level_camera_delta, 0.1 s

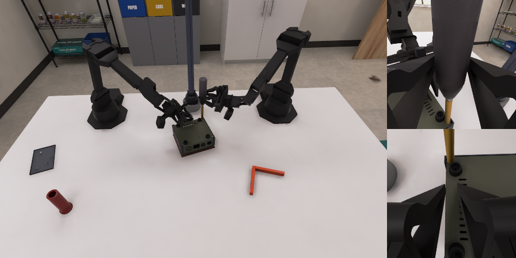R -30 712 771, 63 73 26, 37 0 -93, 14. L 25 596 792, -94 11 33, 33 -2 94, 35. Camera 810, -2 71 70, 100 2 0

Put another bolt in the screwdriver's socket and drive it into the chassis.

R470489491501506503500 L500500500500500500490
